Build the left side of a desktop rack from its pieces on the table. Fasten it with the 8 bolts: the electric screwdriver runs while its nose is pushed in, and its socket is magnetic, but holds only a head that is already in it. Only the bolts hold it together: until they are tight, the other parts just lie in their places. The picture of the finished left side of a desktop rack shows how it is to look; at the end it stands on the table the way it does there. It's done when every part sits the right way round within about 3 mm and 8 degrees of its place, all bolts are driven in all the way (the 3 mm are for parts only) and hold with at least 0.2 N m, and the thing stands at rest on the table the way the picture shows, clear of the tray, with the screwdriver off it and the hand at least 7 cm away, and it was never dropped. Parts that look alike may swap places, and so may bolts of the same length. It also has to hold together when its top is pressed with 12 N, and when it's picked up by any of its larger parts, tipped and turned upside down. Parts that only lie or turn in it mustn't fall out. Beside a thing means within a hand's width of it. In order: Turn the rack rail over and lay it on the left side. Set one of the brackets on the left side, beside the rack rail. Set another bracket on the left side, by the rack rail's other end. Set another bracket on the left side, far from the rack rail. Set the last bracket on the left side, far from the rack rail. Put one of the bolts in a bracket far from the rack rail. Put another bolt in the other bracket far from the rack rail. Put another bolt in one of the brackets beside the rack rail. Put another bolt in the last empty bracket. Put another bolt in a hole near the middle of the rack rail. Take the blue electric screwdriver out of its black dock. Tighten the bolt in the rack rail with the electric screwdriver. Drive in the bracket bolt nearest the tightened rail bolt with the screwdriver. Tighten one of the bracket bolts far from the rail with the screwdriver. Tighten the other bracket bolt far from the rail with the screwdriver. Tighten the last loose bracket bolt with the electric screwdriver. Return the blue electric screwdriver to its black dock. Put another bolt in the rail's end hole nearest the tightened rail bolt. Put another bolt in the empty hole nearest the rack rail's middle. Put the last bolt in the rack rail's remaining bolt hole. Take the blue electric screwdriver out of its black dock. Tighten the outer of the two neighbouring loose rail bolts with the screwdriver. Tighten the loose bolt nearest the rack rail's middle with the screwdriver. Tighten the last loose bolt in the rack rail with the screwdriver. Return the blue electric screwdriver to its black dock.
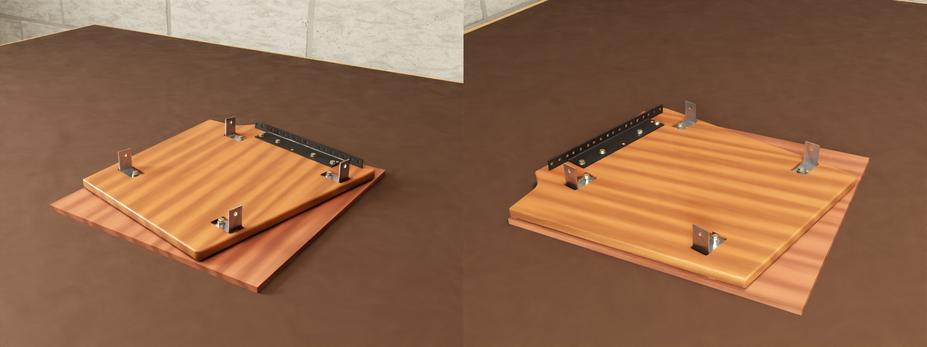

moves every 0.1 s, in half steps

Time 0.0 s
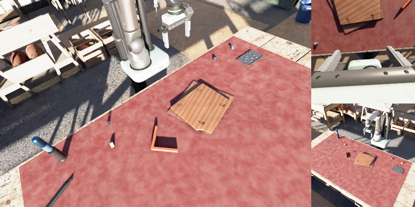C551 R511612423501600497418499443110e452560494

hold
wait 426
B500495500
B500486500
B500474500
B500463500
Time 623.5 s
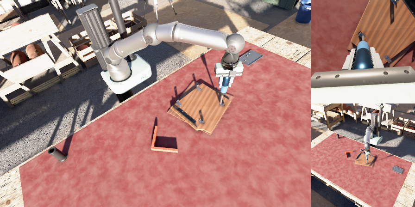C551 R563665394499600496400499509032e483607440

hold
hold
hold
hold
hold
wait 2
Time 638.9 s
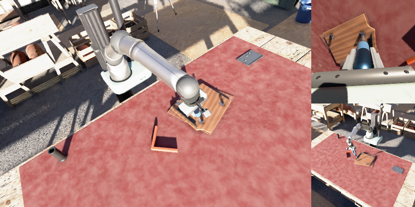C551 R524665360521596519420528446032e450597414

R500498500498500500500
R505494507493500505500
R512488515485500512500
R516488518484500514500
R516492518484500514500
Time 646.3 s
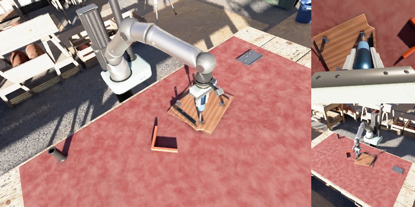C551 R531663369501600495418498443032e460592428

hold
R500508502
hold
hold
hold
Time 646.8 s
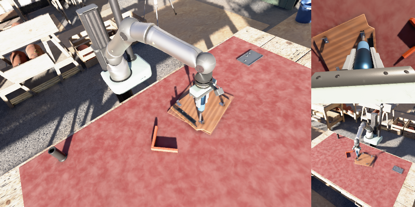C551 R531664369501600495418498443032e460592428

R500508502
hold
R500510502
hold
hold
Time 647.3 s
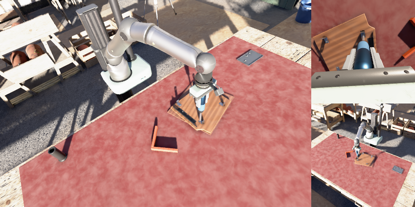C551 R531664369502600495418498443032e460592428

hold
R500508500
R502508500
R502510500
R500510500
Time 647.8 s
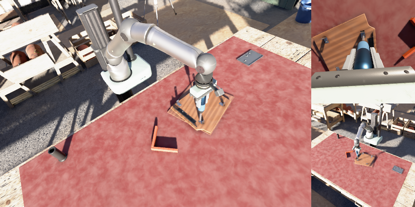C551 R532664369501600495418498443032e460592427

R500510500
R500510500
hold
hold
hold
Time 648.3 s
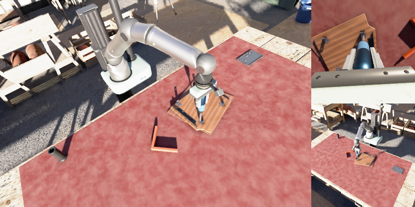C551 R531664369501600495418498443032e460592427

R500510500
hold
hold
R500510502
hold
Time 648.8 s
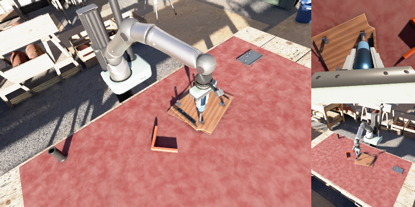C551 R531665369501600495418498443032e460592427

R500510500
hold
hold
hold
hold
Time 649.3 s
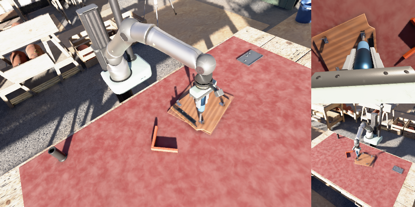C551 R531665369501600495418499443032e460592427

hold
hold
hold
hold
hold
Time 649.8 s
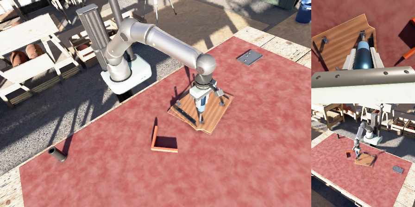C551 R531665369501600495418499443032e460592427

hold
hold
hold
R500510500
hold
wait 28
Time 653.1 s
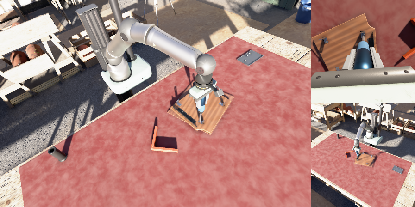C551 R531665369501600495418499443032e460592427

hold
hold
hold
hold
hold
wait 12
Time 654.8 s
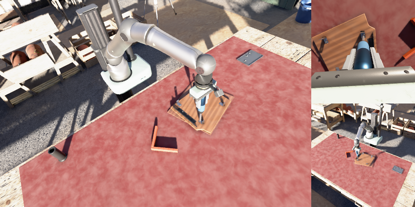C551 R531665369501600495418499443032e460592427

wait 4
R498508500
R494502499501500494500
R486498498500500488500
R482498498500500484500
R479500497500500484500
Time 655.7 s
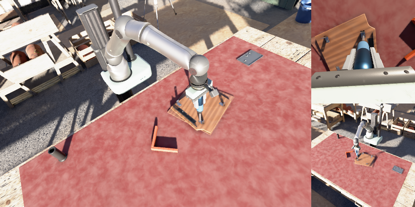C551 R529664369510599496418506443032e454588428

R477502497502500482500
R476504499501500480500
R476504499500500482500
R478504499500500482500
R478504499502502482500
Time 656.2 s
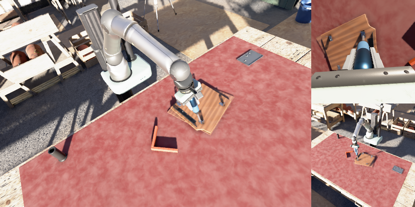C551 R522665368528596497421522443032e442580429

R478506499502502482500
R477506497502500482500
R477504495502500484500
R479492497500500488500
R484476498499500492500
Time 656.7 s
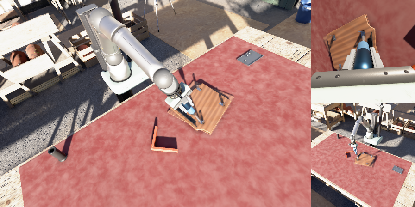C551 R516666368543590499425535444032e432577428

R490452501
R496434499
R496416500
R488410500
R461420493500502502500
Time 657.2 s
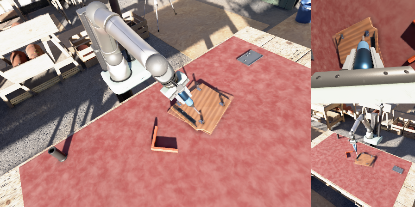C551 R514647368545589499426536444032e429573434

R434442486501504506500
R415468482503504506500
R407490483503504508500
R403500482501506508500
R403496484501506508500
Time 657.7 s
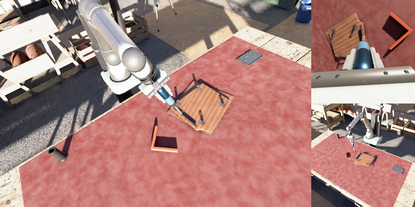C551 R491639363539592498421532448032e421568440

R403496484503506508500
R405500482503506508500
R405500480501504508500
R402498476501504508500
R402498478501506508500
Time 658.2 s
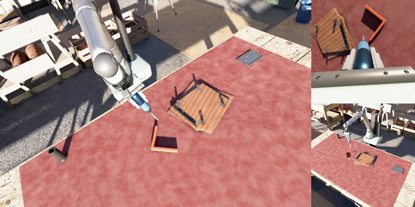C551 R464639358532595498417527452032e415567442

R405498480501506508500
R405498484501506508500
R405498482501506508500
R407498483501506508500
R407500483501506508500
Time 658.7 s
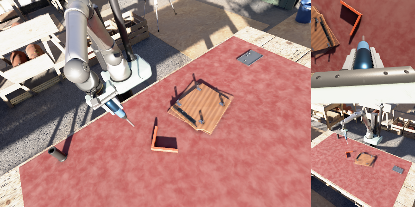C551 R438639353525597497412521457032e410567442

R403500482501504508500
R402500478501506506500e472506485
R403498480501506506500
R405496482501506508500
R407498481499506508500
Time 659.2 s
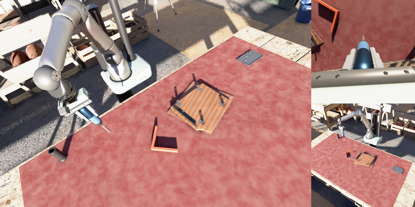C551 R411639347518598497409516462032e403569438

R407500481499506508500
R405500480501506508500
R404500478501506508500
R409500479499504508500
R411498479499506508500
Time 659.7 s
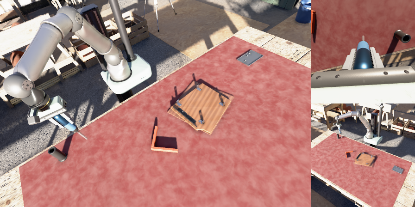C551 R385640341510599496406508467032e397573431

R409496479499506508500
R404498478499506508500
R402498478499506508500
R402498478501506508500
R413496485501504506500
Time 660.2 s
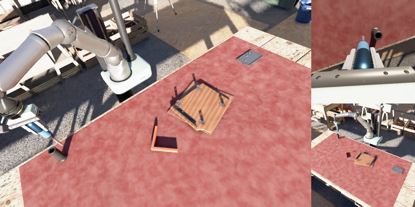C551 R358639335503600496404501472032e388582422

R430496489499504504500
R451496492499504504500
R471500496
R486500498
R490500499500500502500
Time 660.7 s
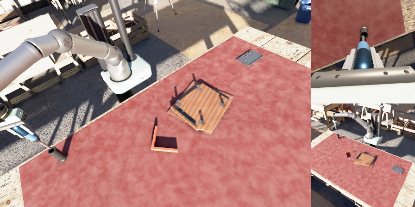C551 R346639333500600496403499475032e382587417

hold
hold
hold
hold
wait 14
R500512502
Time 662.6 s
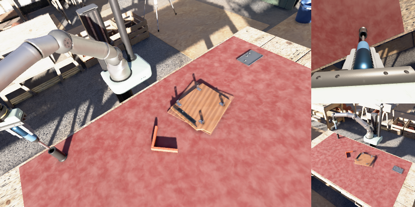C551 R345639333499600496403498475032e382587417

R500530504
R502548504
R502560502
R502564500
R502558498
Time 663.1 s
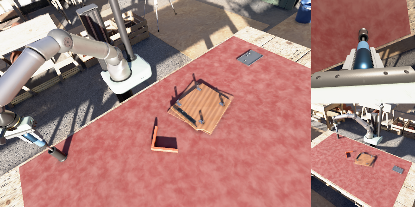C551 R346655333499600496403498475032e383587418

R500542498
R500528500
R498516502
R500510500
R500504500
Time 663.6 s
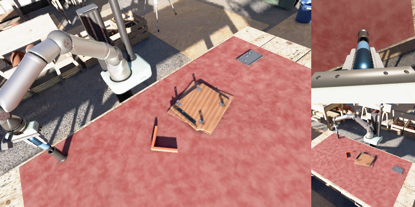C551 R346661333499600496403498475032e382588417

hold
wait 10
R500502502
R500510502
R500514500
R498514500
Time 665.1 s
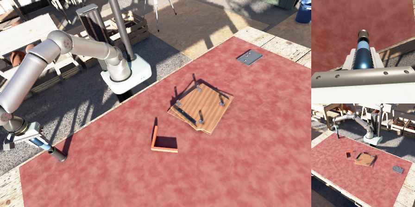C551 R346664333499600496403498475032e382588416

R500512500
R500512498
R502510498
R500506500
R500502500
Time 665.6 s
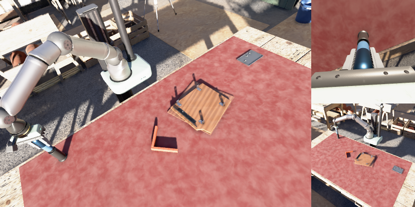C551 R346667333499600496403498475032e382589416

hold
hold
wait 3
R500498500498500498518
R500500500
R500500500500500500500
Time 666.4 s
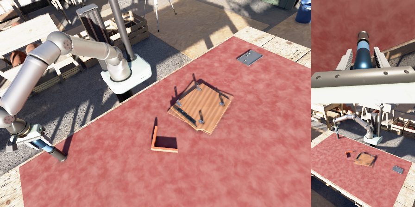C551 R346667333500600495403498475050e382589416

hold
hold
hold
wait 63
R500494500
R500478500
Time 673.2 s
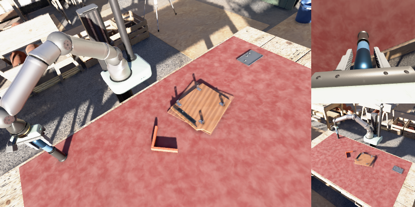C551 R346667333499600495403498475050e382589416

R502456500
R504430498
R504412498
R500412496
R498426496
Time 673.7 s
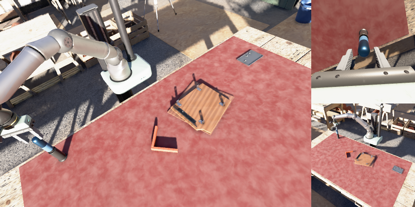C551 R346647332499600495403498475050e383587417

R498450498
R500470500
R500486502
R500494502
hold
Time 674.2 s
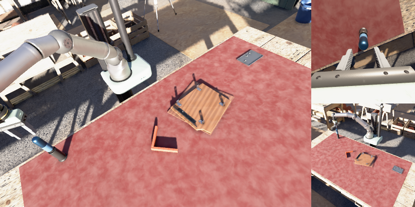C551 R346639333499600495403498475050e383587417

hold
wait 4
B500504500
B500514500
B500525500
B500536500
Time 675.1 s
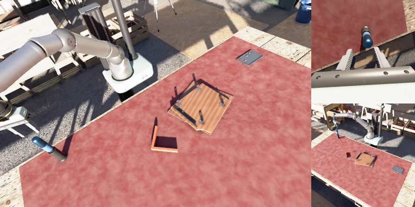C551 R350639336499600495403498475050e387587420

B500545499
B501553499
B501559500
R500500500 B500563500
B500564499
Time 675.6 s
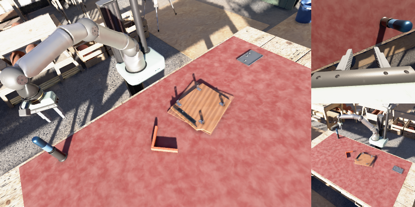C551 R375639353499600495403498475050e412587437

B500564499
B500562500
B500559500
B500552499
B500545499
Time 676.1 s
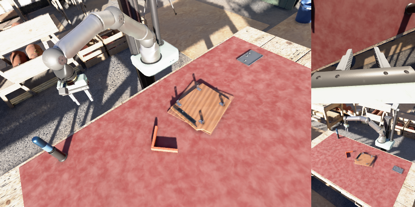C551 R402639372499600495403498475050e439587456

B500535500
B500525500
B500514500
hold
hold
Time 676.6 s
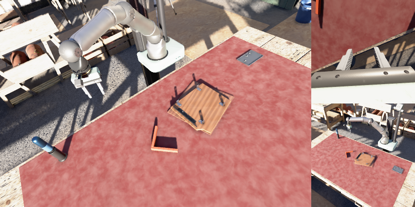C551 R412639379499600495403498475050e449587463

hold
hold
hold
hold
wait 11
R500500500500500500503
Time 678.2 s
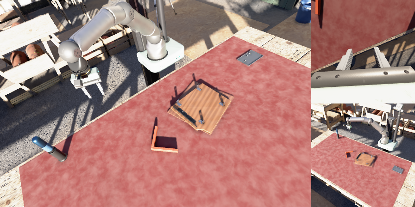C551 R411639379499600495403498475050e448587463

R511504507500502500500
R528508515500506500494
R552508526500510500500
R571512533500514500500
R581514538500518500500
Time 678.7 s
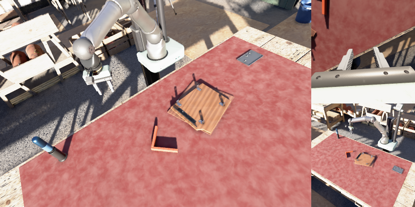C551 R424642385499600495401498484047e455579470

R585518538500518502497
R588522539500518502507
R588524541500518500500
R588524541500518500500
R590520543500518500496
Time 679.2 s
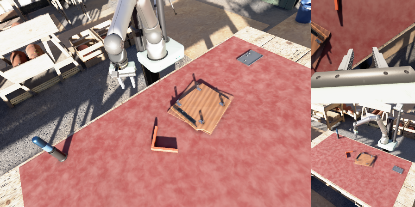C551 R448648396497600495400497502044e468569484

R592518545500518500500
R590518545500518500500
R588520545502518500500
R584518546502518500497
R584518544500518500507
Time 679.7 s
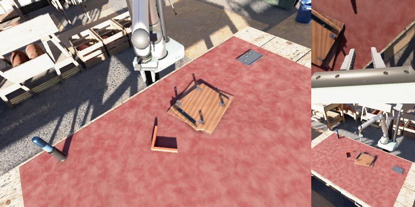C551 R472654409496600496402497519037e475564495

R584518542500518500500
R586518542500518500500
R590518539500518498496
R587516537500518498500
R583516536500518500500
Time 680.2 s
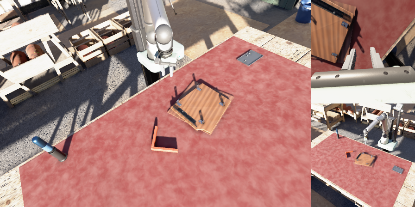C551 R496659420495600496407497536033e480562503

R584518540500518500500
R584520542500518500497
R586520544500516500500
R588518541500516500500
R590520541500518500500
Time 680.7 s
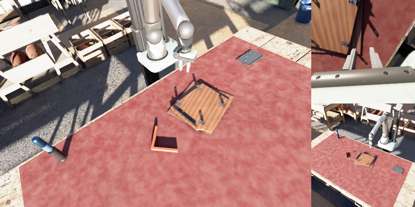C551 R519664432494600497414496552030e484562505

R590520539498518500496
R590518539498518500500
R588516539500518500500
R585518538500518500500
R586524542500518500497
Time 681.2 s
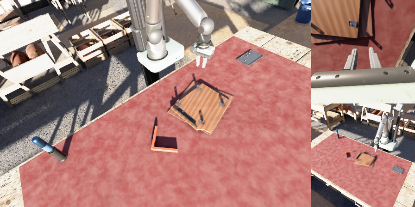C551 R543669443493600497425496566023e492563502

R586526542500518498507
R585522538498518498500e535514477
R583518538498518500500
R584516540500518500496
R588516543500518500500
